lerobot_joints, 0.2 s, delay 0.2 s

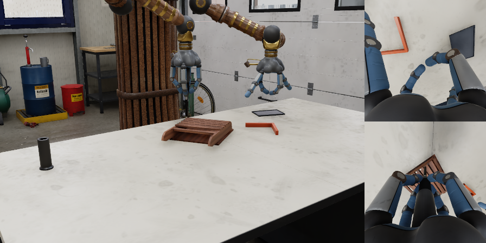R joints 39 106 -117 131 85 -59 44, 496 -133 946, 1 0 -100, 70 71 1, 23, tips 0 -23 178, 23 -1 179, 0 19 178, -20 0 179. L joints 57 63 -90 110 65 -99 52, 625 256 898, 0 0 -100, -100 -2 0, 7, tips 0 14 163, 143 0 160, 0 -13 163, -143 0 160. Torso joints 360. Base. Camera 1903 -1074 1266, -81 53 -27, 55 84 -2
{"right_j1.pos": 39.2, "right_j2.pos": 106.4, "right_j3.pos": -117.0, "right_j4.pos": 130.6, "right_j5.pos": 84.9, "right_j6.pos": -58.8, "right_j7.pos": 43.7, "right_grip.pos": 12, "right_thumb_x.pos": 0.0, "right_thumb_y.pos": -23.0, "right_thumb_z.pos": 178.4, "right_index_x.pos": 22.5, "right_index_y.pos": -0.7, "right_index_z.pos": 179.1, "right_middle_x.pos": 0.5, "right_middle_y.pos": 19.2, "right_middle_z.pos": 178.3, "right_ring_x.pos": -19.7, "right_ring_y.pos": 0.0, "right_ring_z.pos": 179.2, "left_j1.pos": 56.6, "left_j2.pos": 63.4, "left_j3.pos": -89.8, "left_j4.pos": 109.8, "left_j5.pos": 64.6, "left_j6.pos": -99.1, "left_j7.pos": 52.1, "left_grip.pos": 4, "left_thumb_x.pos": 0.0, "left_thumb_y.pos": 13.8, "left_thumb_z.pos": 162.5, "left_index_x.pos": 143.5, "left_index_y.pos": -0.1, "left_index_z.pos": 159.9, "left_middle_x.pos": -0.2, "left_middle_y.pos": -13.2, "left_middle_z.pos": 162.9, "left_ring_x.pos": -143.4, "left_ring_y.pos": 0.1, "left_ring_z.pos": 159.9, "t1.pos": 360.0, "forward.pos": 0.0, "left.pos": 0.0, "turn_left.pos": 0.0}

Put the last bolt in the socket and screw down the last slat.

{"right_j1.pos": 39.2, "right_j2.pos": 106.2, "right_j3.pos": -117.1, "right_j4.pos": 130.7, "right_j5.pos": 84.5, "right_j6.pos": -58.7, "right_j7.pos": 43.8, "right_grip.pos": 4, "right_thumb_x.pos": -1.0, "right_thumb_y.pos": 8.1, "right_thumb_z.pos": 157.4, "right_index_x.pos": -21.5, "right_index_y.pos": 0.1, "right_index_z.pos": 145.0, "right_middle_x.pos": 0.3, "right_middle_y.pos": -23.7, "right_middle_z.pos": 144.3, "right_ring_x.pos": 25.3, "right_ring_y.pos": -0.8, "right_ring_z.pos": 143.2, "left_j1.pos": 56.6, "left_j2.pos": 63.4, "left_j3.pos": -89.8, "left_j4.pos": 109.8, "left_j5.pos": 64.6, "left_j6.pos": -99.1, "left_j7.pos": 52.1, "left_grip.pos": 4, "left_thumb_x.pos": 0.0, "left_thumb_y.pos": 13.7, "left_thumb_z.pos": 162.6, "left_index_x.pos": 146.8, "left_index_y.pos": -0.1, "left_index_z.pos": 156.6, "left_middle_x.pos": -0.2, "left_middle_y.pos": -13.3, "left_middle_z.pos": 162.4, "left_ring_x.pos": -147.3, "left_ring_y.pos": 0.1, "left_ring_z.pos": 156.0, "t1.pos": 360.1, "forward.pos": 0.0, "left.pos": 0.0, "turn_left.pos": 0.0}
